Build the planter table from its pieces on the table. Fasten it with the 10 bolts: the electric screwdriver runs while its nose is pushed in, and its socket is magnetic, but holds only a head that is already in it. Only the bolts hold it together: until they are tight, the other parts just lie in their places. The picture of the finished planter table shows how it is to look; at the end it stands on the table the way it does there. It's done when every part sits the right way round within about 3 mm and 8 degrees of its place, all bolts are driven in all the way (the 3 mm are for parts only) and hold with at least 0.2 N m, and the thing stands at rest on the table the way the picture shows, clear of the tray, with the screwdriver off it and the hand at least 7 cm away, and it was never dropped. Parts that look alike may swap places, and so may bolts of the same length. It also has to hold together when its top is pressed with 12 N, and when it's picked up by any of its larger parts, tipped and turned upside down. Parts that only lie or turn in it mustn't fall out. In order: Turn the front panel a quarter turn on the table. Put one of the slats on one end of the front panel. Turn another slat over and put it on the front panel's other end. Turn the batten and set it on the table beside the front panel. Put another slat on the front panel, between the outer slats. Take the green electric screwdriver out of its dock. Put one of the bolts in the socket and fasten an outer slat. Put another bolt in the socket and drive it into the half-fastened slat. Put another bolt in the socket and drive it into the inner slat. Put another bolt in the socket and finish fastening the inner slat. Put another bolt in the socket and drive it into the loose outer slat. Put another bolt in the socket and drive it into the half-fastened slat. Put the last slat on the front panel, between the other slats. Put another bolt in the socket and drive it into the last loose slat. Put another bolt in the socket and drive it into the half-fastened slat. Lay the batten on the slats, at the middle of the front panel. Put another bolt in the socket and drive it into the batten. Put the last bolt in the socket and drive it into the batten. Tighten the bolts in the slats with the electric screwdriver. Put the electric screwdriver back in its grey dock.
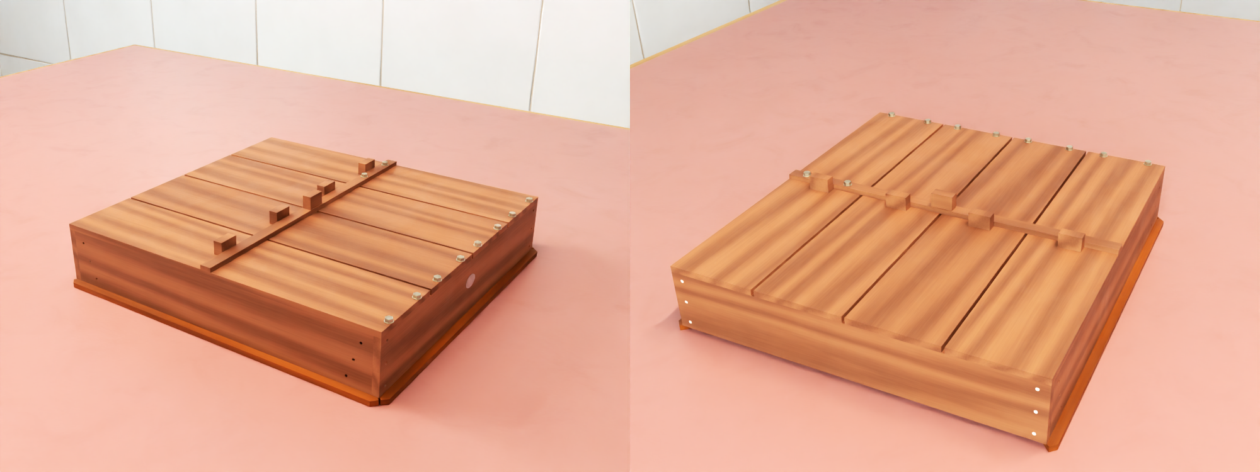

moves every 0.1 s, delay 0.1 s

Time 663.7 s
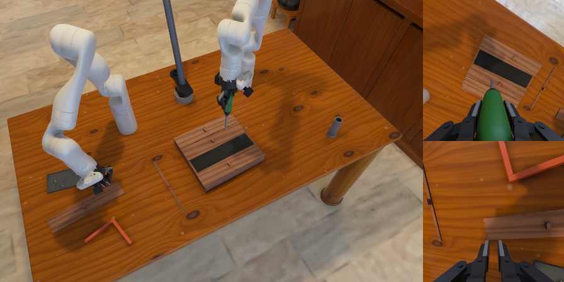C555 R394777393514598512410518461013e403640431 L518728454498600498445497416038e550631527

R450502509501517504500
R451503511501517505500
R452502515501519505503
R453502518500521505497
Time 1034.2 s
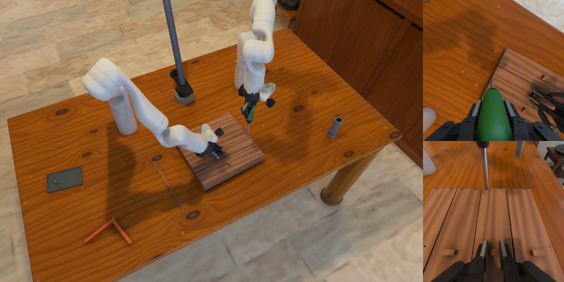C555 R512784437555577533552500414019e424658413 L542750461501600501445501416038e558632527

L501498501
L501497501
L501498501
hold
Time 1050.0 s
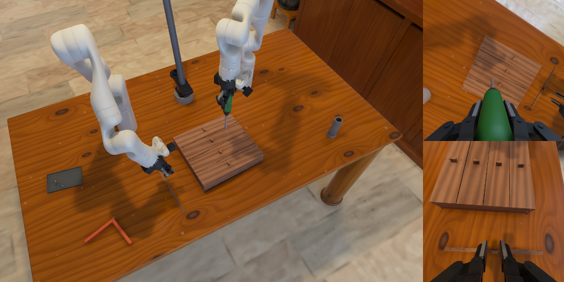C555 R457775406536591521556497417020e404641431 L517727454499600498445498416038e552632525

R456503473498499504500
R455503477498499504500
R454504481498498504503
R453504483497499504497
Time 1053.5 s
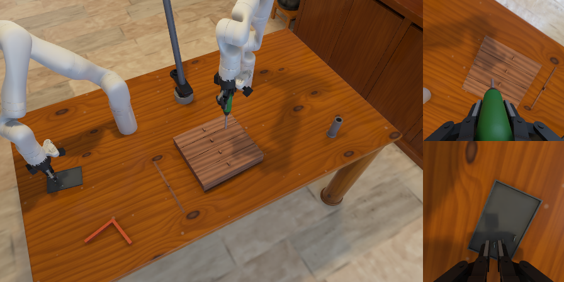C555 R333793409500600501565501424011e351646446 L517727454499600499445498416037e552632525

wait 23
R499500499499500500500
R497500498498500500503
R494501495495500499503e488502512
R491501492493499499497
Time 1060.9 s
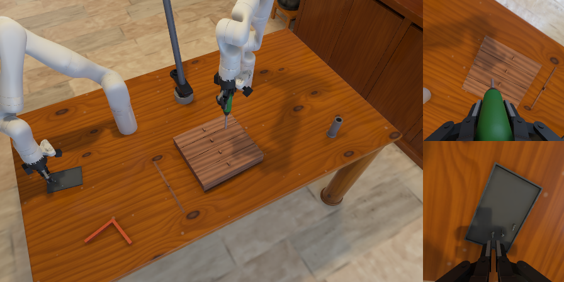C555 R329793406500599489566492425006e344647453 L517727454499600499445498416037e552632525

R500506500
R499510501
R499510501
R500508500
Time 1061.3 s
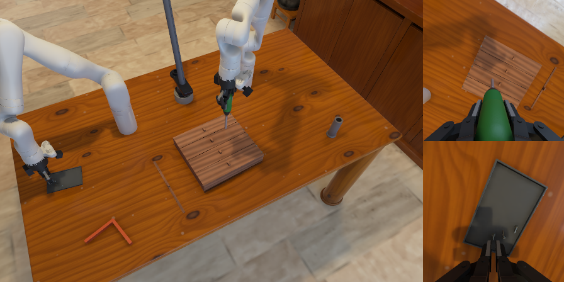C555 R329796406500599489566492425006e342649453 L517727454499600499445498416037e552632525

R501506499
R500504500
hold
hold
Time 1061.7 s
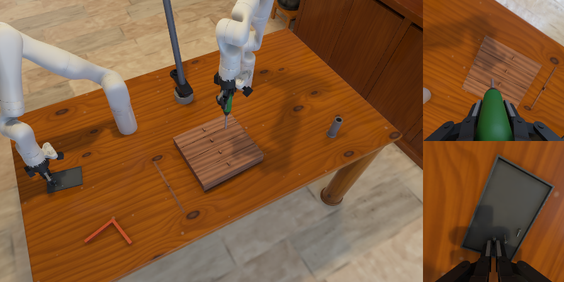C555 R329798406500599489566492425006e340651451 L517727454499600498445498416037e552632525

R500500500500500500494
hold
hold
hold
hold
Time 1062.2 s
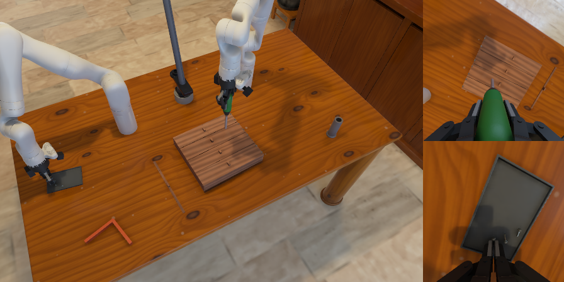C555 R329798406500599489566492425002e340651452 L517727454499600499445498416037e552632525

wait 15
R500499500
R500497500
R499497501
R499500502
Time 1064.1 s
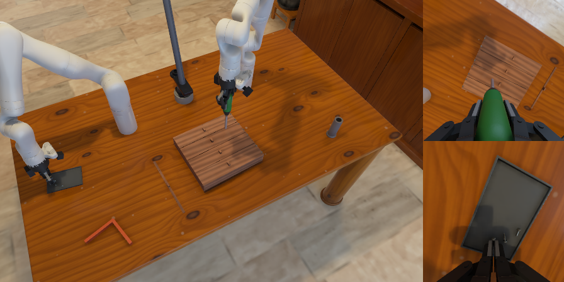C555 R329798406500599489566492425002e341650452 L517727454499600499445498416037e552632525

R499502502
R500502501500500500514
hold
R500501500
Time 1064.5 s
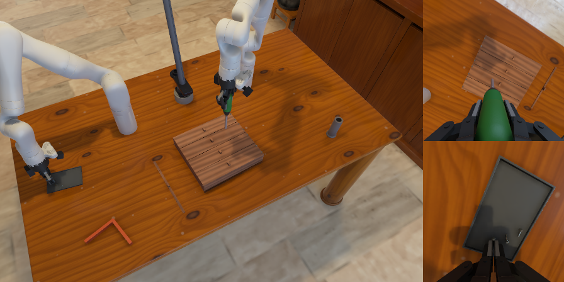C555 R329798407500599489566492425003e340650452 L517727454499600499445498416037e552632525

R500501500503500502495
R501502500506499504500
R501502500505499504500
R500501500503499503500
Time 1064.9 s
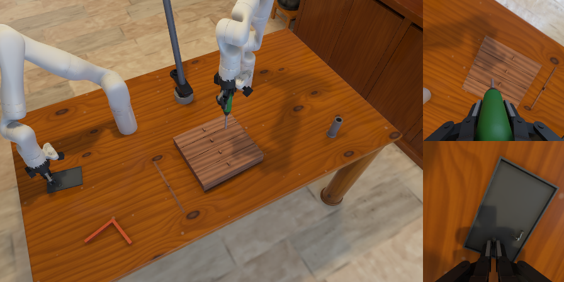C555 R329799406497600494567498426007e343650448 L517727454499600498445498416037e552632525

hold
hold
hold
R501501500500500500495
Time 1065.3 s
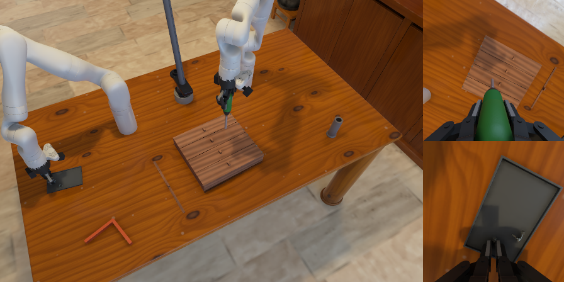C555 R329799407495600496567501426007e346650445 L517727454499600498445498416037e552632525

hold
R501501500500500500494
R500501500
hold
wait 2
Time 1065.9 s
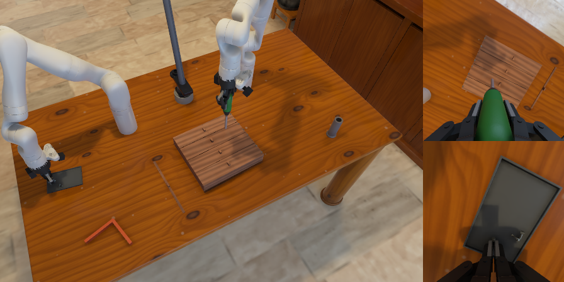C555 R329799406495600496567501426002e346650445 L517727454499600499445498416037e552632525

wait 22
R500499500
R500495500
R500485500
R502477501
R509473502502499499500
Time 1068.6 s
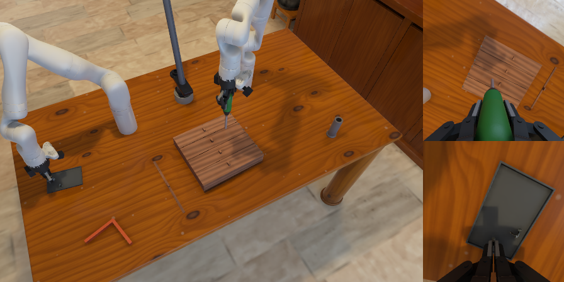C555 R329794407494600496567501426002e347648447 L517727454499600499445498416037e552632525

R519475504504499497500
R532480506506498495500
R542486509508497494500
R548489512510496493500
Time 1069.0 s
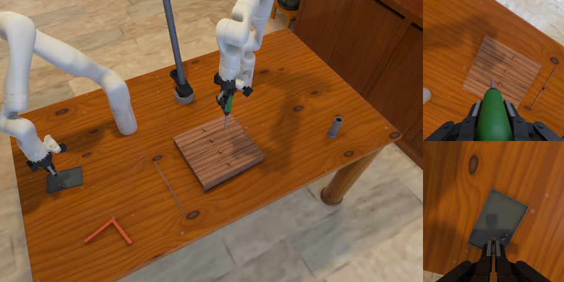C555 R339785409499600502569502428005e353642452 L517727454499600499445498416037e552632525

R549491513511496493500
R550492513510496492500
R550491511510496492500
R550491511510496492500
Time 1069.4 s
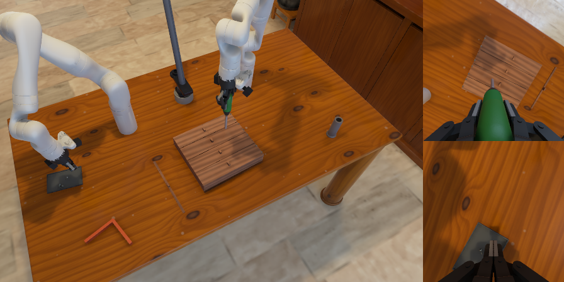C555 R360780414509598516573505432000e359641450 L517727454499600499445498416037e552632525

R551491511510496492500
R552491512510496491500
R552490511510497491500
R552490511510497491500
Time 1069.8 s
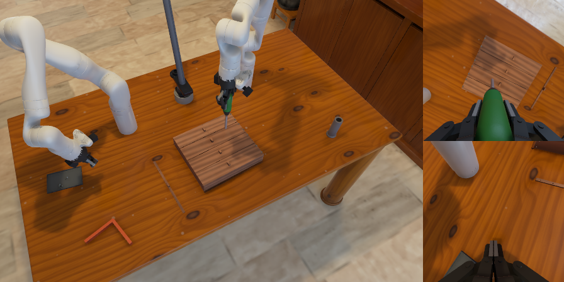C555 R382776419519593531578505437000e362641445 L517727454499600499445498416037e552632525

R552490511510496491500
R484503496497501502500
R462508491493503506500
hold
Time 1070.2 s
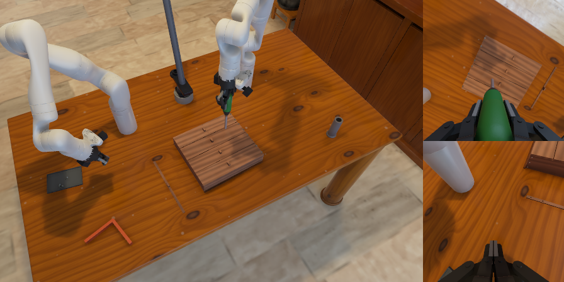C555 R386775419520592534578506438000e364642441 L517727454499600499445498416037e552632525

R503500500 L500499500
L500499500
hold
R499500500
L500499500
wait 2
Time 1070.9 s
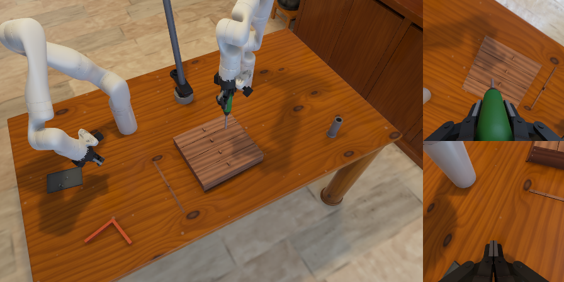C555 R387775419520592534578505438000e363642443 L517727454499600499445498416037e552632525

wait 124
R499501500500501500500
R497501500500503501500
R489503499499507504500
R476507497498514508500
R465510497497521511514
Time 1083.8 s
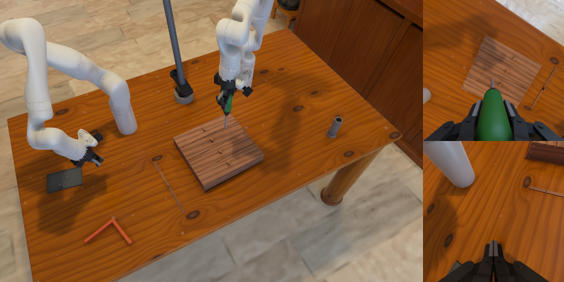C555 R385776419520593532575507434000e363641443 L517727454499600499445498416037e552632525

R458511497496526512507
R454511495494529513500
R453511495494530512500
R453511496493531511495
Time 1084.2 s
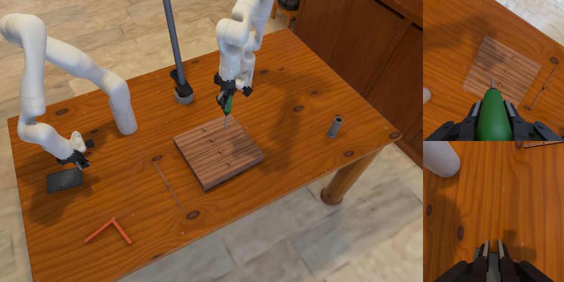C555 R367781418513597521544513411013e363640447 L517727454499600498445498416037e552632525

R453511496493531511500
R455511496493529509505
R460510496492526507500
R469508497493520506500
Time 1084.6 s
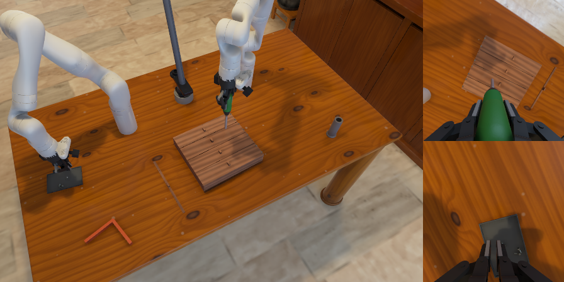C555 R347785416505600507498507400008e361640449 L517727454499600498445498416037e552632525

R482504498496512504500
R493502499498505502500
hold
R500500500500500500500
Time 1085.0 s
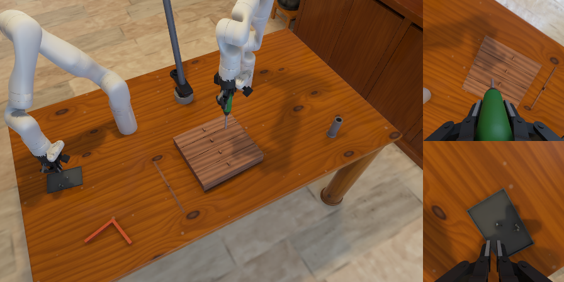C555 R338788416500600500477500403008e360640449 L517727454499600498445498416037e552632525

hold
hold
hold
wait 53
R500500500500498500500
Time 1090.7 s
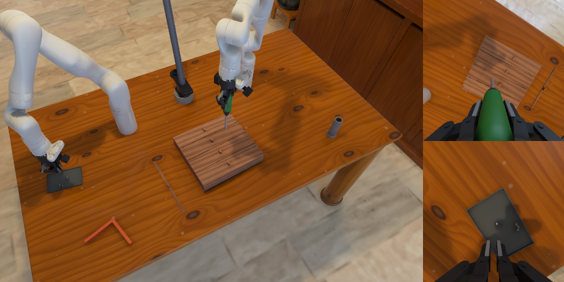C555 R338788416500600500477500403008e360640449 L517727454499600499445498416037e552632525

R501500499500496500500
R501500498499489501500
R502500496499480501500
R503499495499473501500
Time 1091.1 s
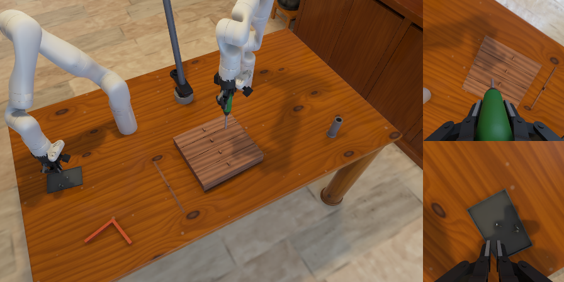C555 R338788415499600500486499401008e359640450 L517727454499600499445498416037e552632525

R504499494499468501500
R504500495499466502500
R503500495499466502500
R503500495499466502500
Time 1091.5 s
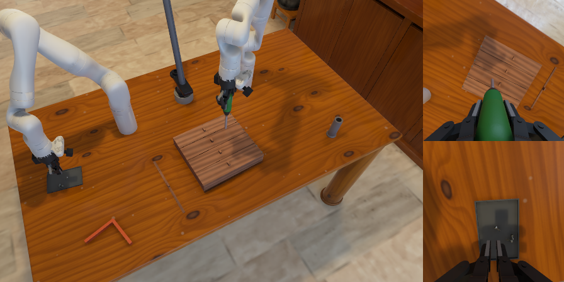C555 R340788413498600498531498405008e357641452 L517727454499600499445498416037e552632525

R504500494499466502500
R505502495499469502500
R504505496500473502500
R503511497500481502500
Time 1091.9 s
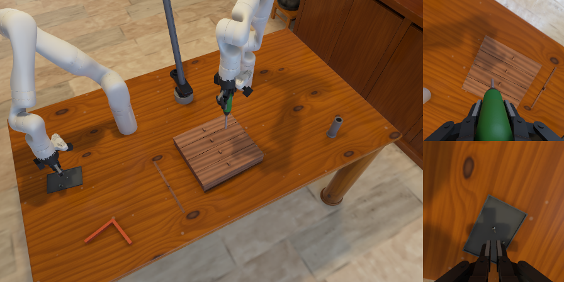C555 R341788410497600495573499432008e353642455 L517727454499600499445498416037e552632525

R501515498500490501500
R501512499500496500500
R500507500
hold
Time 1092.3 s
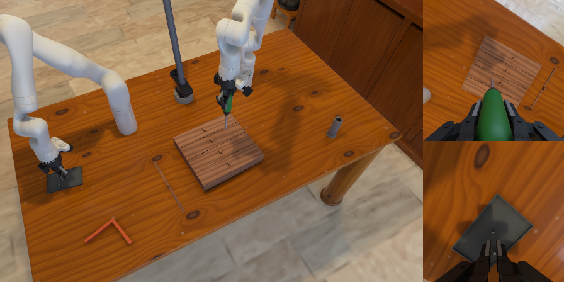C555 R342793409496600495585500447008e350645451 L517727454499600498445498416037e552632525

hold
hold
hold
R500500500
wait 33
R500502500
R499505499
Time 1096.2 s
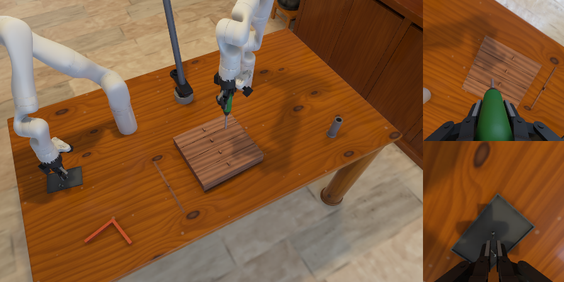C555 R342794409496600494585500447008e350645451 L517727454499600499445498416037e552632525

R500508500
R500509500
R500509501
R500506500
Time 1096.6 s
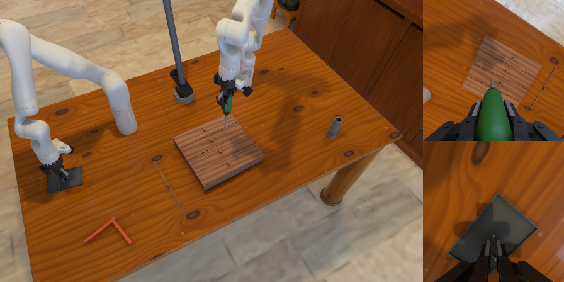C555 R342797409496600495585500447008e348647448 L517727454499600498445498416037e552632525

R500504500
R500502500
hold
R500501500500500500495
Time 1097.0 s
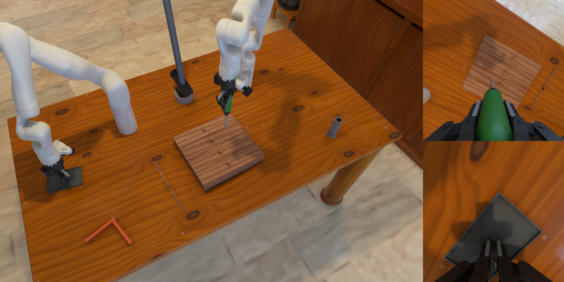C555 R342799409496600495585500447008e348648446 L517727454499600498445498416037e552632525

hold
hold
hold
hold
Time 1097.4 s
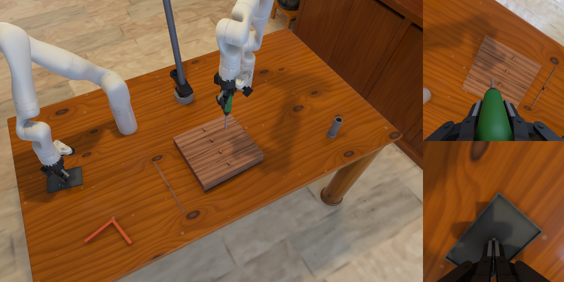C555 R342799409496600495585500447002e348648446 L517727454499600499445498416037e552632525

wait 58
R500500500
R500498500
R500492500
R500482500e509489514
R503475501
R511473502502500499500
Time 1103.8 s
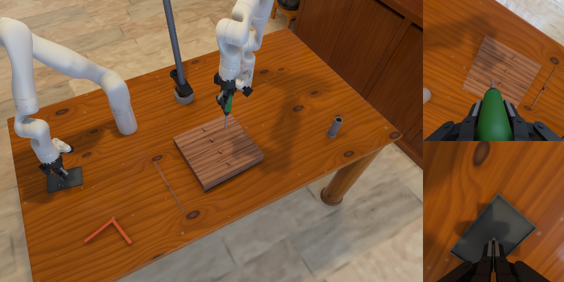C555 R342793409496600494585500447002e350645449 L517727454499600499445498416037e552632525

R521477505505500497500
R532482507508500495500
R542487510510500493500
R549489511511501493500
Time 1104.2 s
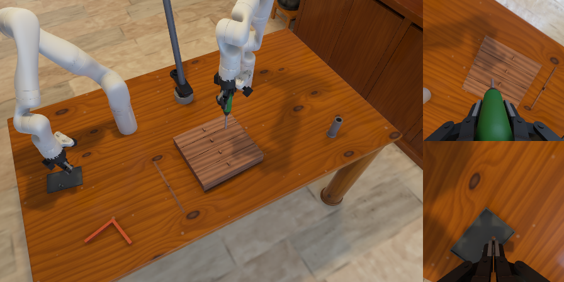C555 R353784412501600503585500447002e356640455 L517727454499600499445498416037e552632525

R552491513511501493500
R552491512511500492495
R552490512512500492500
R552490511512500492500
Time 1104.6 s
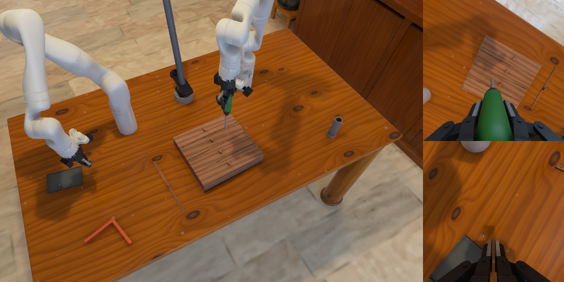C555 R375780417511598518584500446000e360639451 L517727454499600499445498416037e552632525

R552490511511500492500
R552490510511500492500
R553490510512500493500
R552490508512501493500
